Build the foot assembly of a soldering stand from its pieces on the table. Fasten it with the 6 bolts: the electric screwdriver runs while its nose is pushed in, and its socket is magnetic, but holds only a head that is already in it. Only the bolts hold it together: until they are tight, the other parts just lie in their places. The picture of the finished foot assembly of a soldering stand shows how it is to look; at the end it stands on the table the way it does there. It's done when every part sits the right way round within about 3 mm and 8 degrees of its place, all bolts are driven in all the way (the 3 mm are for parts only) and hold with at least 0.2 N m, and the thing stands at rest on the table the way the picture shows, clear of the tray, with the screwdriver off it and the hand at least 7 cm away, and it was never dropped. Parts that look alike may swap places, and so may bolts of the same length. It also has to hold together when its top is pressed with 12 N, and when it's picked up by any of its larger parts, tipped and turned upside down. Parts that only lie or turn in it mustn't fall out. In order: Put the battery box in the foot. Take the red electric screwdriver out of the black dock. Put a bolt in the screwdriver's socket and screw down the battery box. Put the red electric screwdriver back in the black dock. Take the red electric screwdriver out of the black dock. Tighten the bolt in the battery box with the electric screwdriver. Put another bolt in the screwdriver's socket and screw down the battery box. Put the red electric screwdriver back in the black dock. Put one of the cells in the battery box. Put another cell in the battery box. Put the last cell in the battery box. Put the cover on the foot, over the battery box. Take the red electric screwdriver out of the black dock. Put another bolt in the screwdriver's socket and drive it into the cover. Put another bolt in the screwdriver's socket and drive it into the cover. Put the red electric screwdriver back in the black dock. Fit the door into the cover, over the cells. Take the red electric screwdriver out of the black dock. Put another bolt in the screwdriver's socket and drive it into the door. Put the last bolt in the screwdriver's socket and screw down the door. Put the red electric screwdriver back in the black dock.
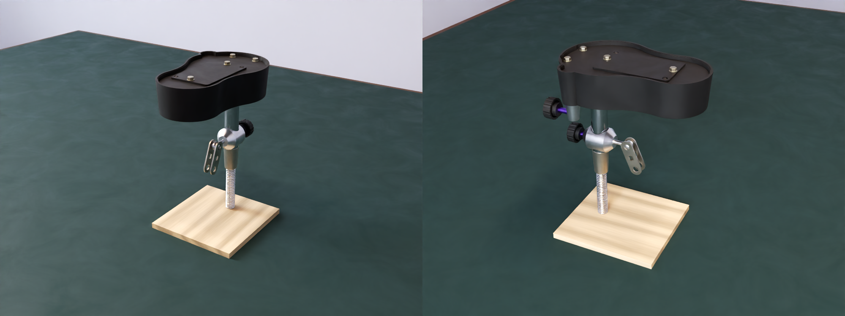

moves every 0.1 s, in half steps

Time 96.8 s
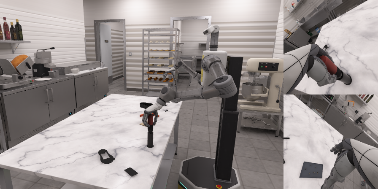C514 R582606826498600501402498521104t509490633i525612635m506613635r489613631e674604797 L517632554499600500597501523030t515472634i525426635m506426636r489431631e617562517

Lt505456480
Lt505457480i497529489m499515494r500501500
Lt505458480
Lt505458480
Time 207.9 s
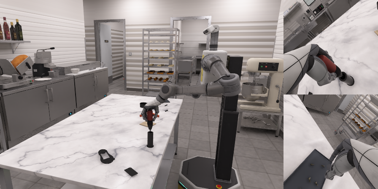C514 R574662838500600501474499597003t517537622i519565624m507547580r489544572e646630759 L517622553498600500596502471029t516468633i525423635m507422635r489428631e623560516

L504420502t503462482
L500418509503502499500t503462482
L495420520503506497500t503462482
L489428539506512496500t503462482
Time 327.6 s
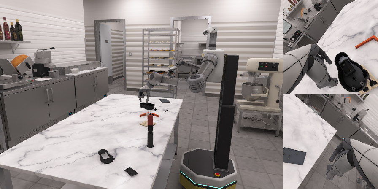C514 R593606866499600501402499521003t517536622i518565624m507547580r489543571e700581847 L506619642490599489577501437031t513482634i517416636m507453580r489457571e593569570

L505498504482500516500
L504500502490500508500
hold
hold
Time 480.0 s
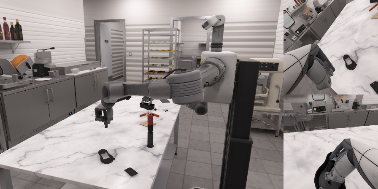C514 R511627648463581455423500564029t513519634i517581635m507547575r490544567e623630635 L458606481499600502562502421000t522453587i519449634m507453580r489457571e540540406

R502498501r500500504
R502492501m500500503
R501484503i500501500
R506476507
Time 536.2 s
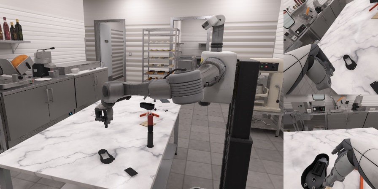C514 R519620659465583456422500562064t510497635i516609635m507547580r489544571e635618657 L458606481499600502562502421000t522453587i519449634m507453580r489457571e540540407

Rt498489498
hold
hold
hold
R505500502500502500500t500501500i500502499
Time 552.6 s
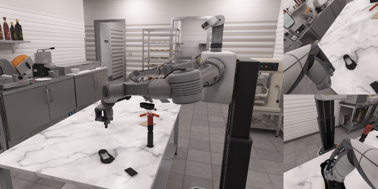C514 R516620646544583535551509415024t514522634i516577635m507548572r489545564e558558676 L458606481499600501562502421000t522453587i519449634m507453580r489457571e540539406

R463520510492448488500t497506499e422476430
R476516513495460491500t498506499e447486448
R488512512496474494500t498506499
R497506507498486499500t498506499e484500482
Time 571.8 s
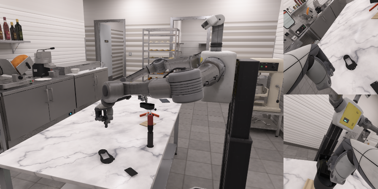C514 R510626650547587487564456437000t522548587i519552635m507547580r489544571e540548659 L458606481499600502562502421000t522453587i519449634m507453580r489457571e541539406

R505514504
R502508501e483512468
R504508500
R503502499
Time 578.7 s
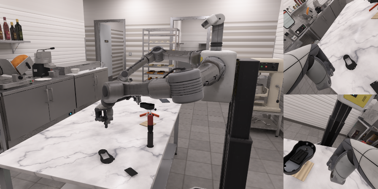C514 R493620627513598516578499438000t522548587i519552635m507547580r489544571e535525652 L458606481499600502562502421000t522453587i519449634m507453580r489457571e540539406

R511500514496502494500
R519502531491504487500
R529506544486504483500
R533508548482506481500
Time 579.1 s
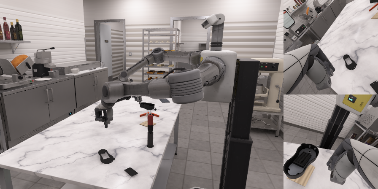C514 R497621632521597509577489437000t522548587i519552635m507547580r489544571e536529655 L458606481499600502562502421000t522453587i519449634m507453580r489457571e540539406

R534510551483506479500e505546509
R534510551484506477500
R535510549484506477500
R534512546483506479500
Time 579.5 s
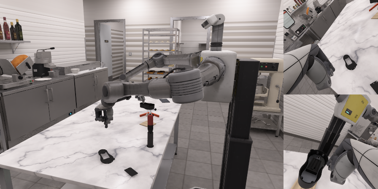C514 R504623642536593496571470436000t522548587i519552635m507547580r489544571e539538658 L458606481499600502562502421000t522453587i519449634m507453580r489457571e540539406

R534514546485504480500e497556488
R530514544487504481500e486548467
R520512529492502488500e480538461
R508514510498500495500
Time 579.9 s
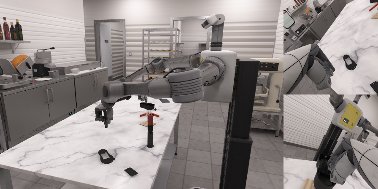C514 R510626650547587485564455438000t522548587i519552635m507547580r489544571e538546655 L458606481499600501562502421000t522453587i519449634m507453580r489457571e540538406

R504512500e486522472
R503508497
R502502496
Re491508481
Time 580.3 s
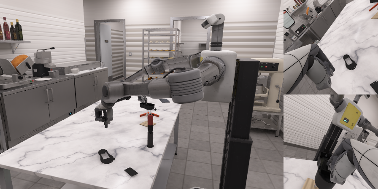C514 R509628650548587486564455438000t522548587i519552635m507547580r489544571e536548652 L458606481499600502562502421000t522453587i519449634m507453580r489457571e540539406

R503500499i500499500
R502498496
R502498496
R502498496e492508483
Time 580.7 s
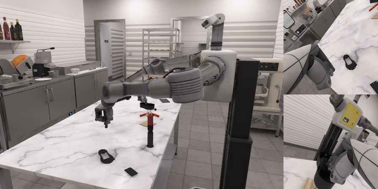C514 R509628649548587486564455438000t522548587i519551634m507547580r489544571e535548650 L458606481499600502562502421000t522453587i519449634m507453580r489457571e540538406

Ri500501500
R501496498e490506478
hold
R503494499
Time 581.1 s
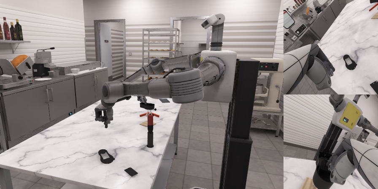C514 R508628649548587486564455438000t522547587i519549634m507547580r489544571e534547648 L458606481499600502562502421000t522453587i519449634m507453580r489457571e540539406

R504488500i500502501
R504482500
R504476500
R502474496503500503500i499501500
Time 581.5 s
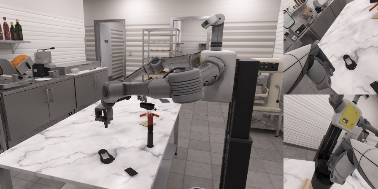C514 R509625649548587486564455438000t522548587i519551634m507547580r489544571e534544650 L458606481499600502562502421000t522453587i519449634m507453580r489457571e540539406

R490476478516496509500e499460506
R480482456528490517500e497446503
R473486444536486523500e495444496
R472490441539486524500i500502501e494456489
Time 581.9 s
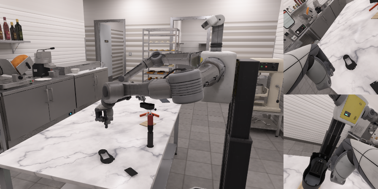C514 R504622642539592505572473436000t522547587i519549634m507547580r489544571e534533651 L458606481499600502562502421000t522453587i519449634m507453580r489457571e541539406

R469488447536488523500e490462482 Le494500504
R475492454530490520500
R483492470519494515500
R497500488
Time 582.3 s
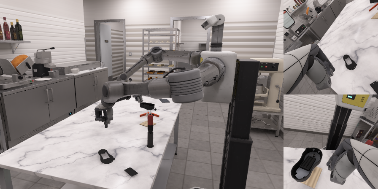C514 R498620633525593528578498438000t522548587i519551634m507547580r489544571e532525647 L458606481499600502562502421000t522453587i519449634m507453580r489457571e540539406

hold
hold
hold
hold
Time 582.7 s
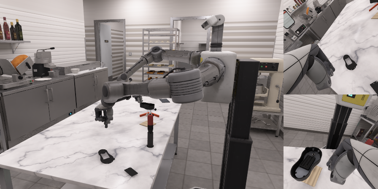C514 R497620633524593528578499438000t522548587i519551634m507547580r489544571e532524647 L458606481499600502562502421000t522453587i519449634m507453580r489457571e540539406

hold
hold
hold
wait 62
R506498505498500504500
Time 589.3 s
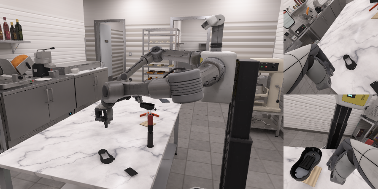C514 R497620633524593528578499438000t522548587i519551634m507547580r489544571e532525647 L458606481499600502562502421000t522453587i519449634m507453580r489457571e540539406

R512498512492500507500
R523496528483500514500
R535494544470500524500
R546494554460500530500e579476603
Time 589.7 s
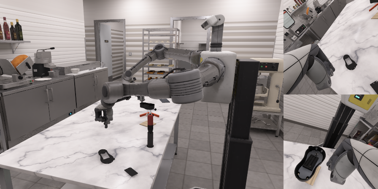C514 R502620638511598513579499438000t522548587i519551634m507547580r489544571e540520658 L458606481499600502562502421000t522453587i519449634m507453580r489457571e540539406

R549496557459500532500
R542498548464500527500
R528496535473500521500
R517498521483500512500
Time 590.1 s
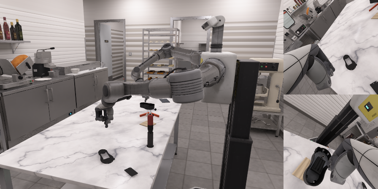C514 R508619646493599491579500439000t522548587i519551634m507547580r489544571e557518677 L458605482499600502562502421000t522453587i519449634m507453580r489457571e541539406

R507498508491500505500
hold
R502498501500500500500
hold
hold
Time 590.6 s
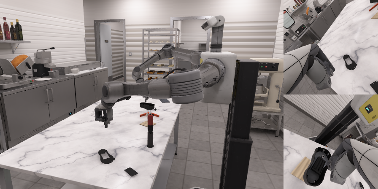C514 R508619647492599488579499439000t522548587i519551634m507547580r489544571e560519679 L458606481499600502562502421000t522453587i519449634m507453580r489457571e540539406

hold
hold
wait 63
R503504503493498492500
R502510510483496479500
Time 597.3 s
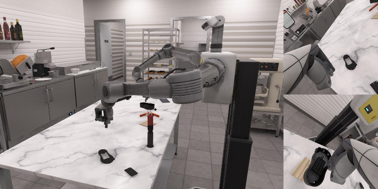C514 R509619647494599487579497439000t522548587i519551634m507547580r489544571e559520679 L458606481499600502562502421000t522453587i519449634m507453580r489457571e540539406

R502518514475494467500e462588478
R501522518471494463500
R503524517471494463500
R503522512473494468500
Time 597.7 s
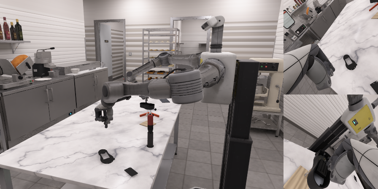C514 R509623650519593468577466446000t523548587i519551634m507547580r489544571e551538673 L458606482499600501562502421000t522453587i519449634m507453580r489457571e540539406

R504520506481496478500
R505518502493498490500
R504514500
R504510500
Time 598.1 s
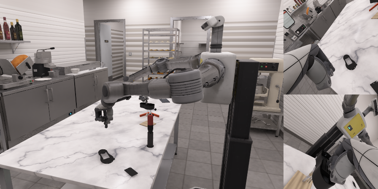C514 R510627650528588461574454450000t522548587i519551634m507547580r489544571e547548667 L458606481499600502562502421000t522453587i519449634m507453580r489457571e541539406

R503506499
hold
R501500498
Ri499501500
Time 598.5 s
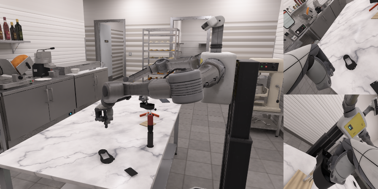C514 R510628650528588461574454450000t523548587i519551634m507547580r489544571e546549667 L458606481499600502562502421000t522453587i519449634m507453580r489457571e541539406

R503498499
R503496499
R503492499i499502501
R503488499
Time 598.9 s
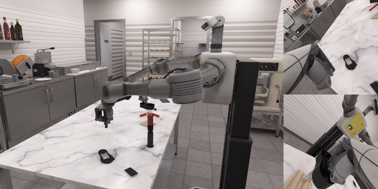C514 R509627649528588462574454450000t522548587i519550634m507547580r489544571e546548667 L458606481499600502562502421000t522453587i519449634m507453580r489457571e541539406

R503482499i500502501
R502474501e494486495
R494472489508498501500i500499500
R481478469522498505500
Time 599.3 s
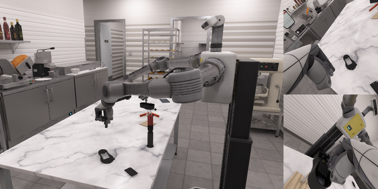C514 R509623649528589464574456450000t523548587i519552635m507547580r489544571e546544667 L458605481499600502562502421000t522453587i519449634m507453580r489457571e540539406

R470486449533498510500
R464486440541500512500e472448470
R463488437543500513500
R461490436542498514500e462454448
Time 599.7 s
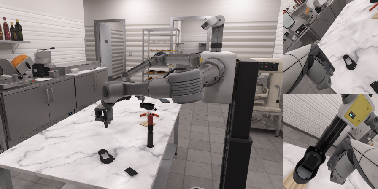C514 R501621638522597490577477441000t523548587i519552634m507547580r489544571e542533662 L458606481499600502562502421000t522453587i519449634m507453580r489457571e540539406

R465492442538498513500
R468492448536500512500
R479494464525500509500
R492496483511500505500
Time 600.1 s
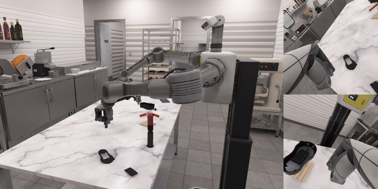C514 R493620628514598515579498438000t523548587i519552634m507547580r489544571e535526652 L458606481499600502562502421000t522453587i519449634m507453580r489457571e540539406

hold
hold
hold
hold
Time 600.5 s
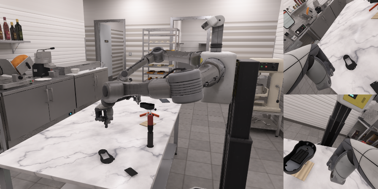C514 R493620628514598515579499438000t523548587i519552634m507547580r489544571e535526652 L458606482499600502562502421000t522453587i519449634m507453580r489457571e540539406

hold
hold
hold
hold
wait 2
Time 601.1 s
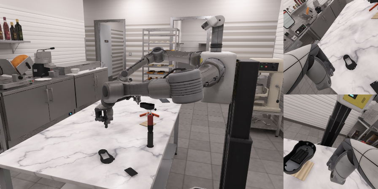C514 R493620628514598515579499438000t523548587i519552634m507547580r489544571e535526652 L458606481499600502562502421000t522453587i519449634m507453580r489457571e540539406

hold
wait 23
R509500509497500503500e502498501
R518498519493500506500
R534496537487500509500
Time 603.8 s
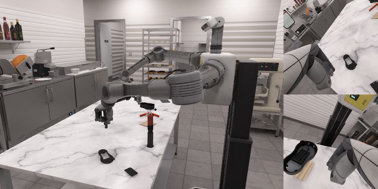C514 R495620630511599512579499438000t523548587i519552634m507547580r489544571e537524654 L458606481499600502562502421000t522453587i519449634m507453580r489457571e541540406

R549494557479500517500
R562500572473500521500e577486596
R563498574470500522500
R552498561477500518500
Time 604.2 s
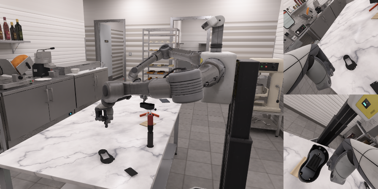C514 R506620643496600494579499439000t523548587i519552634m507547580r489544571e553520673 L458605482499600502562502421000t522453587i519449634m507453580r489457571e540539406

R536500542483500512500
R518500523490500507500
hold
hold
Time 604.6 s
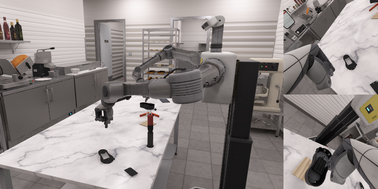C514 R509620647492599488579499439000t523548587i519552634m507547580r489544571e561521681 L458606481499600502562502421000t522453587i519449634m507453580r489457571e540539406

hold
hold
hold
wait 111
B500504500
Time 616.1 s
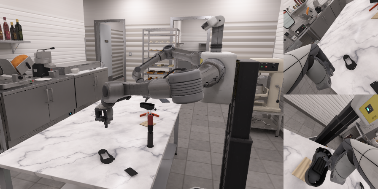C514 R509620647492599488579499439000t523548587i519552634m507547580r489544571e561521680 L458606481499600502562502421000t522453587i519449634m507453580r489457571e540539406

B500512500
B499521500
B499530500
R501496492 B499538500
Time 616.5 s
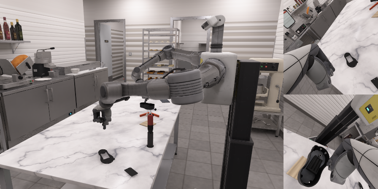C514 R507620640492599488579499439000t523548587i519552634m507547580r489544571e559521673 L456605475499600501562501421000t522453587i519449634m507453580r489457571e538539399

B499546500
B499552501
B499558501
B498563501
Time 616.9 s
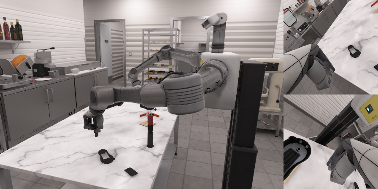C514 R501620619492599488579499439000t523548587i519552634m507547580r489544571e553521652 L451605453499600501562502421000t522453587i519449634m507453580r489457571e533539378

B498567500
B499569500
B499569501
B498568501
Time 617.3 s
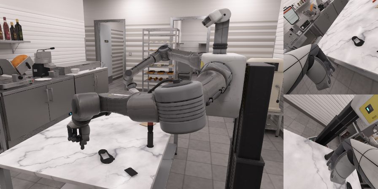C514 R493620591492599488579499439000t523548587i519552634m507547580r489544571e546521625 L443606425499600502562502422000t522453587i519449634m507453580r489457571e526539350

B498566500
B498563500
B499559501
B499554501
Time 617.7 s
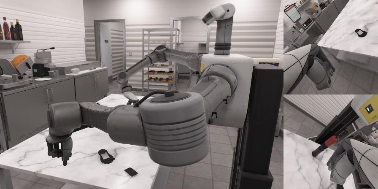C514 R486620565492599488579499439000t523548587i519552634m507547580r489544571e539521599 L436606399499600502562502422000t522453587i519449634m507453580r489457571e519539324

B499547500
B499539500
B499531500
B499522501
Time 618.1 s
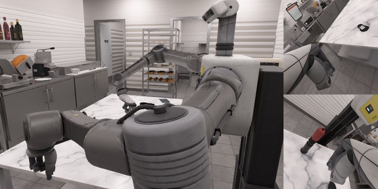C514 R481620548492599488579499439000t523548587i519552634m507547580r489544571e534521582 L431606382499600502562502422000t522453587i519449634m507453580r489457571e514539308

B499512500
hold
hold
hold
